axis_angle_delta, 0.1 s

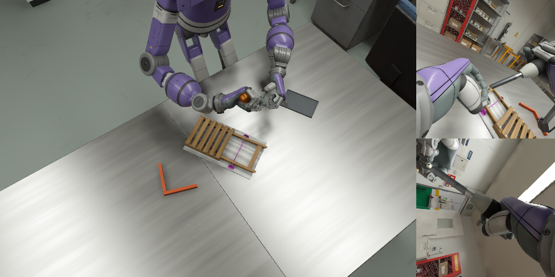R 548 -174 273, 98 19 7, -19 79 58, 0, tips 36 65 102, 20 37 70, 6 35 69, -9 32 63. L 479 -97 144, 10 -91 -40, -99 -10 -1, 0, tips 18 -41 105, 19 -53 107, 7 -45 63, -10 -43 56. Base. Camera 899 -590 1100, -39 22 -89, 55 84 -3

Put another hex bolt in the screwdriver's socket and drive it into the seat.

right position: 0.0 0.2 -0.2; rotation: 0.27 0.65 0.71 0.7; thumb: -0.2 0.4 -0.2; index: 0.1 0.9 -1.5; middle: 0.0 1.0 -1.4; ring: -0.1 1.2 -1.0
left position: 0.0 0.0 0.0; thumb: 0.1 -0.4 -0.2; index: 0.1 0.4 -0.3; middle: 0.0 0.0 0.1; ring: 0.0 0.0 0.0
